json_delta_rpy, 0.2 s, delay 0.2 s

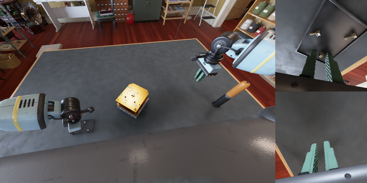R 491 -415 173, 0 0 -100, 100 -3 0, 14. L 361 307 18, -10 33 -94, -96 -29 0, 20. Camera 160 -11 592, 57 -9 -82, -15 -99 0

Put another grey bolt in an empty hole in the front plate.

{"left": {"grip": 0.00}}
